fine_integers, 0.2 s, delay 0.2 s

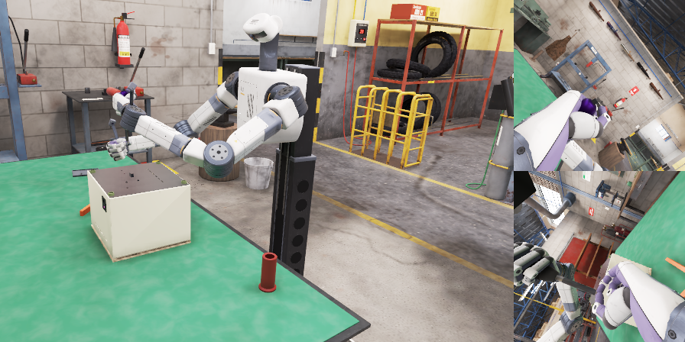R 579 -77 230, -48 82 30, 85 53 -7, 0, tips 17 40 106, 19 52 108, 7 43 68, -10 41 61, -21 40 55. L 542 -132 399, -64 -76 9, -77 63 -11, 0, tips 36 -63 103, 20 -37 69, 5 -36 69, -9 -32 65, -22 -30 62. Base. Camera 834 1456 655, -44 -84 -32, -89 45 5
57862,-7657,23000,-6914,-11086,-8274,0,1735,3967,10560,1892,5244,10839,652,4341,6838,-951,4116,6099,-2138,3999,5487,54169,-13186,39918,5708,-14245,7875,0,3556,-6335,10282,1989,-3661,6890,550,-3570,6884,-939,-3173,6462,-2155,-3011,6240,0,0,0

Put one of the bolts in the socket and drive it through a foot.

57871,-7641,22191,-6930,-11086,-8271,0,1849,4175,10444,1992,4944,10639,646,4346,6870,-956,4125,6094,-2099,4018,5538,54116,-13208,40006,5706,-14283,7872,0,3390,-6518,10197,2133,-4476,5908,542,-4477,5686,-1071,-4281,5165,-2220,-4020,4642,-2,7,0
